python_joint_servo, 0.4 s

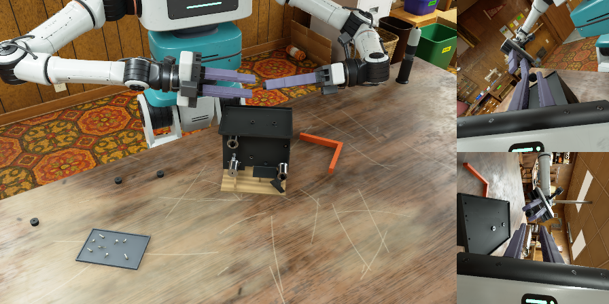R joints 68 60 -81 125 -68 8 -120, 443 5 292, 34 93 -14, 17 9 98, 32. L joints 57 45 -57 84 147 -78 -115, 434 69 278, -32 -94 -14, -78 34 -53, 18. Torso joints 343. Base. Camera 1245 -359 798, -73 28 -63, 37 93 -1
right.servo_j([1.184, 1.039, -1.412, 2.187, -1.181, 0.141, -2.095])
right.gripper.move(0.032)
left.servo_j([1.001, 0.791, -0.995, 1.468, 2.573, -1.367, -2.007])
left.gripper.move(0.018)
torso.move(0.343)
base.move(0.000, 0.000, 0.000)

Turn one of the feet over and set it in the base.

right.servo_j([0.733, 0.978, -0.988, 2.166, -0.968, 0.226, -2.474])
left.servo_j([0.943, 0.608, -0.847, 1.336, 2.530, -1.424, -1.994])
left.gripper.move(0.000)
torso.move(0.344)
